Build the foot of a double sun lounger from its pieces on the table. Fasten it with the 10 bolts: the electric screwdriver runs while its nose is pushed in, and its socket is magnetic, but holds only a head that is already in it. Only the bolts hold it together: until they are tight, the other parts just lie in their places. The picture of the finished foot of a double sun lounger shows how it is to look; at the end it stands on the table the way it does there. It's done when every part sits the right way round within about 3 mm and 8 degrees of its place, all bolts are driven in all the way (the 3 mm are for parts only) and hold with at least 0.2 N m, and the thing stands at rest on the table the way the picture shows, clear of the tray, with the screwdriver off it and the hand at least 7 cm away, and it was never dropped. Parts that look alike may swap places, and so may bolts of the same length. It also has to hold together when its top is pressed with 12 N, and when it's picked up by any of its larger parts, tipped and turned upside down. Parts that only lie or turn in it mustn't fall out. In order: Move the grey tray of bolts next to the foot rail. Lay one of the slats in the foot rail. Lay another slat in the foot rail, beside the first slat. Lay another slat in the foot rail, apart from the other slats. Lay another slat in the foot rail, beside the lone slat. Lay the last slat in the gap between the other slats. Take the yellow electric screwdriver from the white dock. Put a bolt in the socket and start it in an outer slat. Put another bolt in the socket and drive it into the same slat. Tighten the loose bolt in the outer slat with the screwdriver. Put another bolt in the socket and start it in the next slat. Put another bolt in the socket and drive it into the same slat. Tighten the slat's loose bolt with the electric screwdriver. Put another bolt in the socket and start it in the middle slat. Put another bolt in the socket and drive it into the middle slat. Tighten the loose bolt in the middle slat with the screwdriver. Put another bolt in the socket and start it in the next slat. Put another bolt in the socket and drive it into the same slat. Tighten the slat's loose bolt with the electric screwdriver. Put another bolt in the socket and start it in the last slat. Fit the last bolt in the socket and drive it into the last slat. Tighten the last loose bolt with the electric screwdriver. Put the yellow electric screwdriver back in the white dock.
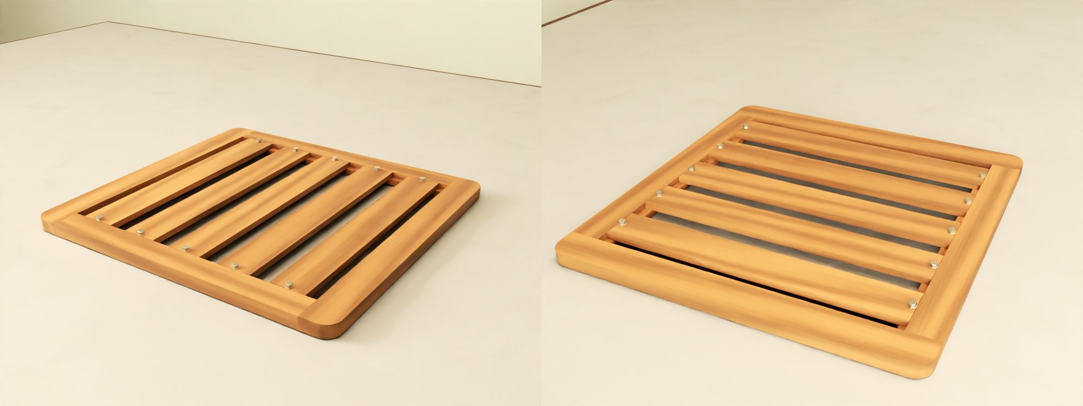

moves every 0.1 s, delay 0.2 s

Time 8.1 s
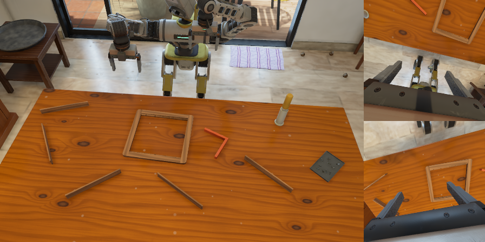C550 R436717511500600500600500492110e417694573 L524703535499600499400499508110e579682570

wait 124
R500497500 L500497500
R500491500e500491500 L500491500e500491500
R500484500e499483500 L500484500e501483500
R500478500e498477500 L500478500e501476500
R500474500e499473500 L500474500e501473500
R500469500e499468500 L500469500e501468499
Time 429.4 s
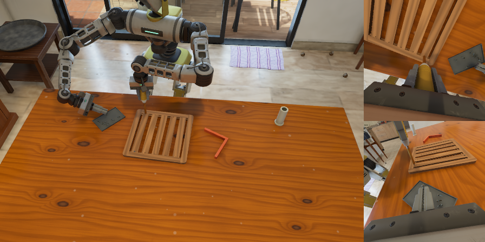C550 R402777500588547495494500400002e350727571 L451759507499600499400499497031e523707494

L501504500
hold
L501504499
hold
hold
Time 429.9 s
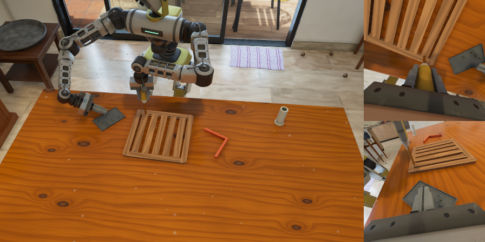C550 R402777500588547495494500400002e350727571 L451759507499600499400499497031e523708494

L501504499500500499500
hold
hold
hold
L502504500
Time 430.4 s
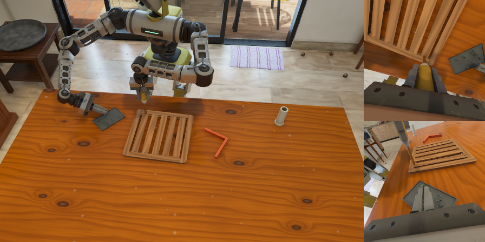C550 R402777500588547495494500400002e350727571 L451759507499600500400499497031e523708494

hold
L502504500
L502504500
hold
hold
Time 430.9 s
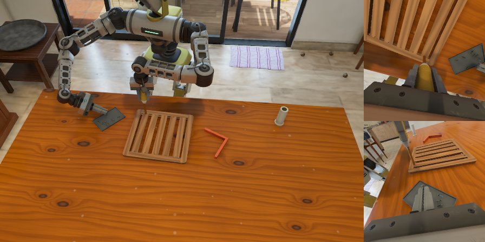C550 R402777500588547495494500400002e350727571 L451760507499600500400499497031e523708494

hold
L501504500
L501505500
hold
L502504500
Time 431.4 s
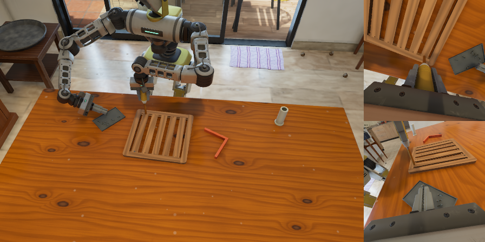C550 R402777500588547495494500400002e350727571 L451760507498600500400498497031e523708494

hold
L502504499
hold
L502505499
hold
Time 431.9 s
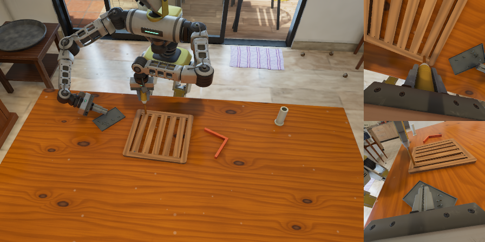C550 R402777500588547495494500400002e350727571 L451760507498600500400498497031e524708494

hold
hold
hold
hold
L501501500
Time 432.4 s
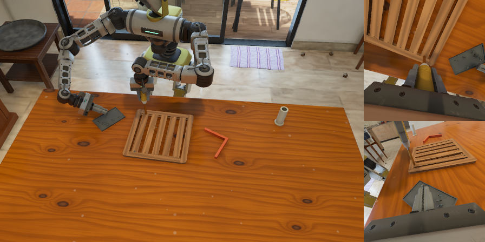C550 R402777500588547495494500400002e350727571 L451760507498600500400498497031e524708494

L500499500
L501503500
L502507500
L502507500
L502506500
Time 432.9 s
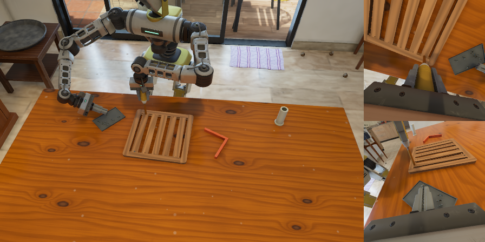C550 R402777500588547495494500400002e350727571 L451760507499600500400499497031e523708494

hold
hold
hold
hold
hold
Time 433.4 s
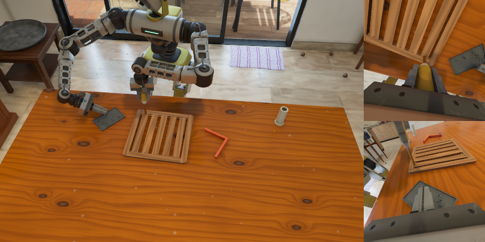C550 R402777500588547495494500400002e350727571 L451761507499600500400499497031e523709494

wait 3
L502504500
L501500500
L501498500
L502503500
L503507500
hold
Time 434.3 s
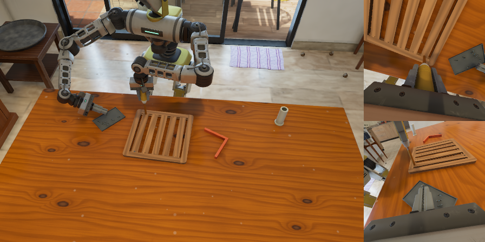C550 R402777500588547495494500400002e350727571 L451760507499600500400499497031e523708494

L502505500
hold
hold
hold
hold
hold
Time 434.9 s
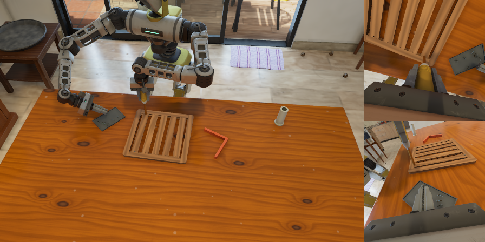C550 R402777500588547495494500400002e350727571 L451760507498600499400498497031e524709494

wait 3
L502504500
L501501500
L502498499501500500500
L505498497503500503500
L509500495505500506500
L512500492508500510500
L515500490510500513500
L516502490510500515500e544509513
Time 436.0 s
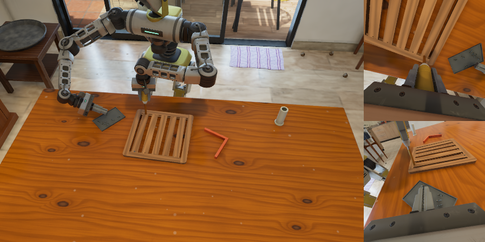C550 R402777500588547495494500400002e350727571 L453760505493600504400493497031e529710494

L516503490509500515500
L514504490508500514500
L512503491507500512500
L507499494
L501493498
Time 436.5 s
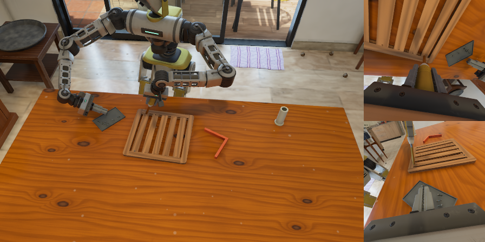C550 R402777500588547495494500400002e350727571 L461761501467592522406468494031e550716501

L495487500499499500500
L490484500499499501500
L479481499497499502500
L467480498495499503500
L457481498493498504500
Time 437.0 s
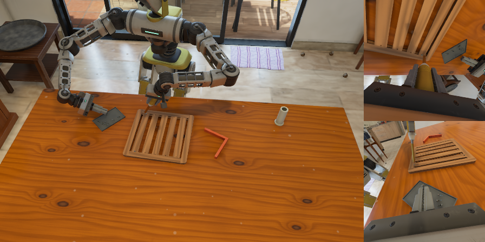C550 R402777500588547495494500400002e350727571 L461757499461589523408462492031e552715502

L452483498493498505500
L449483497492498505500
L449484497492497505500
L453487499493498504500
L460492500494498504500
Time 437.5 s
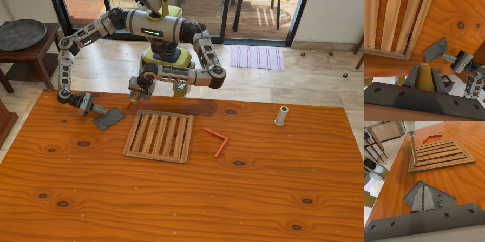C550 R402777500588547495494500400002e350727571 L436747497454588510411454495031e530711494

L470500500496499503500
L480506500497499502500
L490508500
L496506500e497500500
L499503500
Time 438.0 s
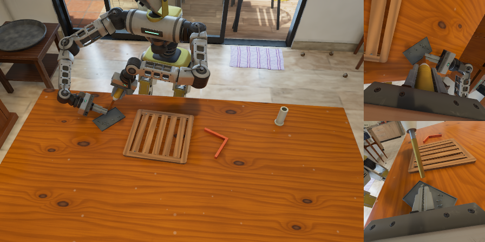C550 R402777500588547495494500400002e350727571 L419746497450586501414450496031e518711494

hold
hold
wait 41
L500500501
L500500502
L499500504
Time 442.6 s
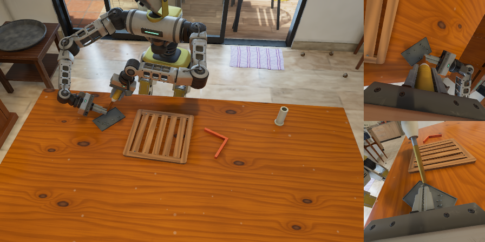C550 R402777500588547495494500400002e350727571 L418747497450586501414450496031e518711494

L499500504
L499501503
L499501501
L499502501
L499502500
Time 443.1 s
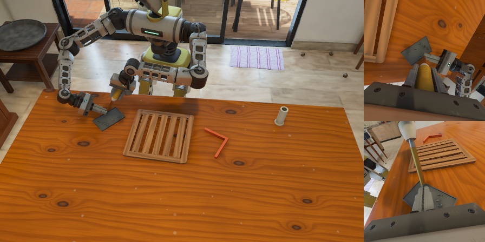C550 R402777500588547495494500400002e350727571 L418748499450586501414450496031e517711494

L499502500
L498502499
L497502500
R501498500 L497502500
R501497500500500502500 L497503500
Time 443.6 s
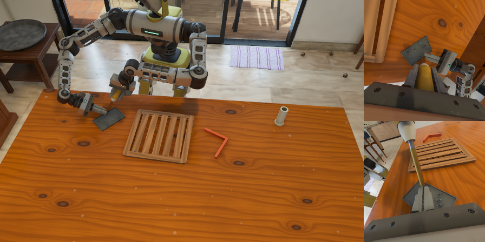C550 R401777500588548494494500400002e350727571 L417749499450586502414450496031e516711494

R501497500500500507500 L497504500
R501497500501499510500 L497505500
R501497500501499511500 L498506500
R501497500500500509500 L498506500500500500500
R502496500500500506500 L497505500
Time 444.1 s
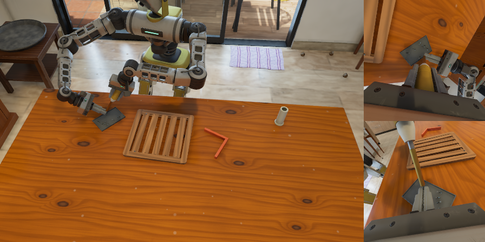C550 R401777500583556495494500400002e349724571 L416750499450586502414450496031e516712494

L498503501
L500500500
L502498500
L502497500
hold
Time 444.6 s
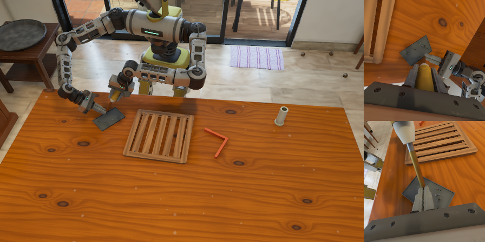C550 R400777500576565495494500400001e348721571 L416750499450586502414450496031e516712494

R500498500500500500500
R500499500 L500500500
hold
hold
hold
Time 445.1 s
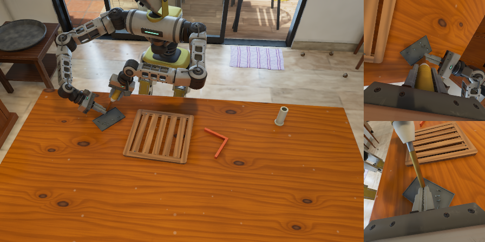C550 R401777500576565495494500400002e348721571 L416749499450586502414450496031e516712494

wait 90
R500500500500500500514
R500500500500500500507
hold
hold
hold
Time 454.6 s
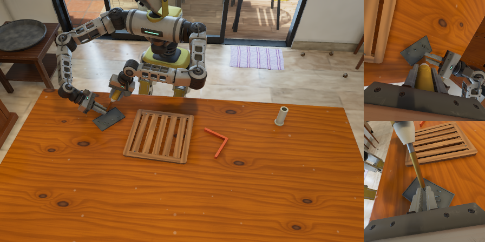C550 R401777500576565495494500400007e348721571 L416750499450587502414450496031e516712494

hold
hold
R499498500 L501497500
R496496501 L503494500
R493494501502501500500 L508491500500500499500
R492493501504504501500 L515488501500500497500
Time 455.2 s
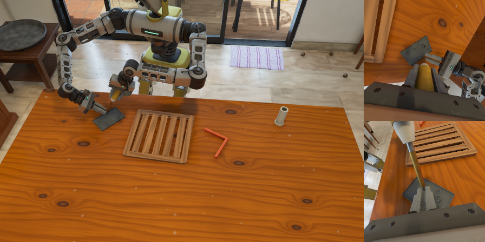C550 R401776500576565495494500400007e348721571 L417749499450586502414450496031e516711494

R494494501509508503500 L527490502499500493500
R498496502514513504500 L539495504499500489500
R502500501518517506500 L547499504499500485500
R505502501521520507503 L550502506500500483500
R508503500521521507500 L552502506499500482500
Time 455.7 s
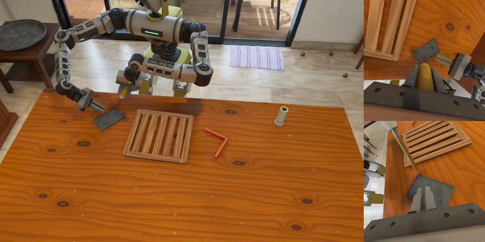C550 R398774501572569495479515403007e346718572 L430745500461592501408461497031e522707493

R508504501521522507500e502485493 L553502506499500482500
R507504501520523507500 L550504505499500483500
R507503500519524507500 L544507504499500485500
R507504500518525507500 L532511503500500489500
R507503501517525508500 L519514502500500493500
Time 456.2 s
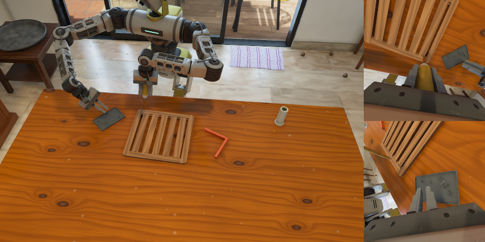C550 R402775501561579497441542431010e347711569 L457747503490600499401490497031e532701495

R507503501517526508500 L509513501500500496500
R507503501516526507500 L503509500
R507503501515527507500 L500505500
R507503501514527508500
R506503501513527508500e509482487
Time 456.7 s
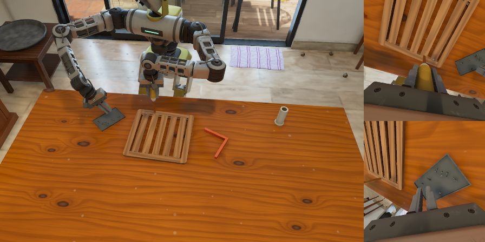C550 R406778501546589497412545486010e350703563 L464753504500600499400499497031e536703495

R506503502513528508500 L500499500
R506502501512529508500
R507502501511529508500
R507502500510529507500
R507503500509529508500
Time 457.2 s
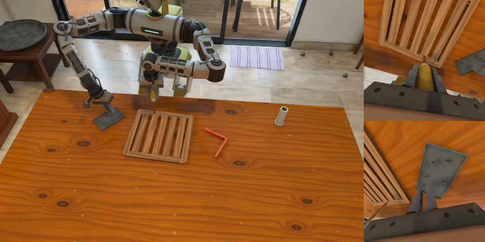C550 R409779502533595498412531536010e354696558 L464753504500600499400499497031e536703495

R507503501508529508500
R507503501507530508500e513493489
R506503501506530508500
R506503501505530508500e514495488
R507503501504530508500e512499489
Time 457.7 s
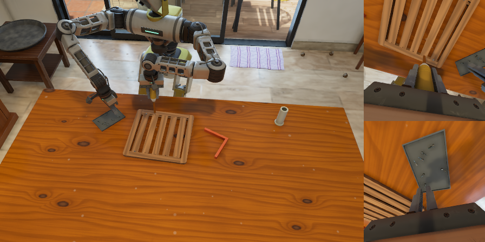C550 R413781502516599499445510583010e363690550 L464753504500600499400500497031e536703495

R507504502503530508500
R506504502503526507500
R504504500502521506500
R502506500501514504500
R501506500500507502500
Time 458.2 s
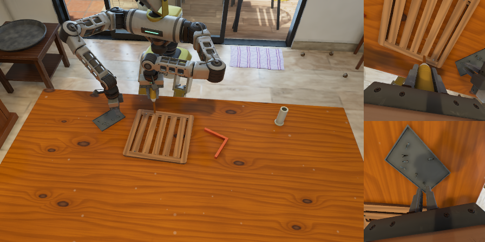C550 R416783503502600500490500600010e370688544 L464753504499600499400499497031e536703495

hold
R500501500
hold
hold
hold
hold
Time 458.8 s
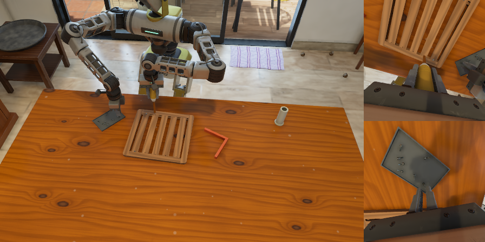C550 R416784503500600500497500600010e372689543 L464753504499600499400499497031e536703495

hold
hold
hold
hold
hold
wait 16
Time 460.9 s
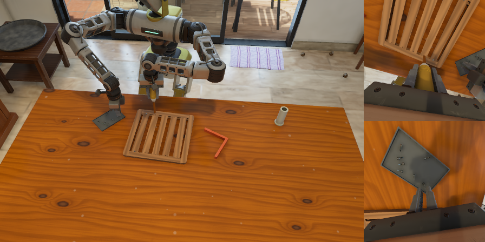C550 R416784503500600500497500600010e372689543 L464753504499600499400499497031e536703495

hold
hold
hold
hold
hold
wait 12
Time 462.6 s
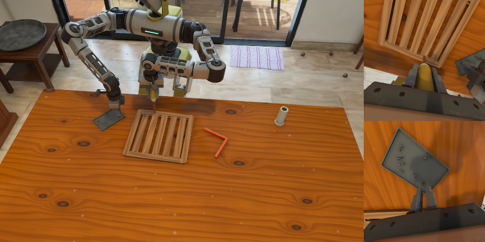C550 R416784503500600500496500600010e372689543 L464753504499600499400499497031e536703495

hold
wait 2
L501501501
L501503502
L501505502
L502506502
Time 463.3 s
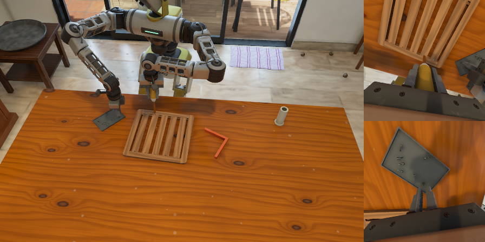C550 R416784503500600500497500600010e372689543 L464754504499600499400499497031e536703495

L502505502
L501503501
L500502501
L500502500
L500502500
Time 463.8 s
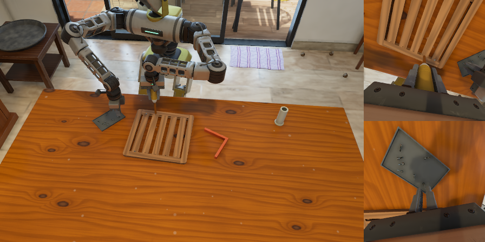C550 R416784503500600500496500600010e372689543 L465756505499600499400499497031e537705496

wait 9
L500501500
L502499500
L502497501
L500497502
L497498502
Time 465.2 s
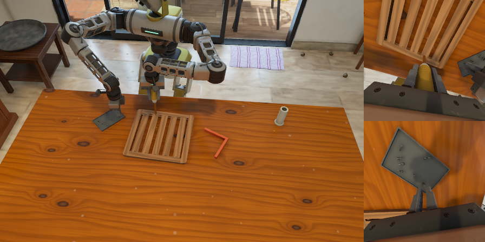C550 R416784503500600500496500600010e372689543 L465757505499600499400499497031e537705496

L496500500
L497500498
L500500497
L502500497
L503500499
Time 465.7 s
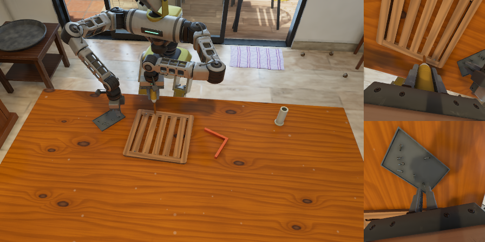C550 R416784503500600500496500600010e372689543 L464756505500600499400500497031e536705495

L503500501
L502500503
L500499503
L498499502
L497500500
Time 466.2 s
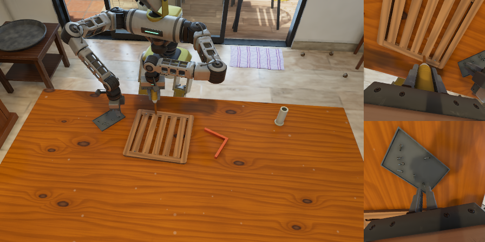C550 R416784503500600500497500600010e372689543 L465757505499600499400499497031e537705496

L497500498
L499500498
L501500499
L502500500
L501501501
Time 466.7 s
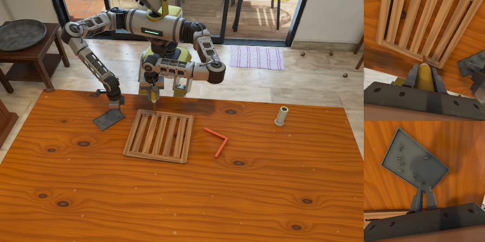C550 R416784503500600500497500600010e372689543 L464757505500600499400500497031e536705495

hold
hold
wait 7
L501500500
L501502499
L501502499
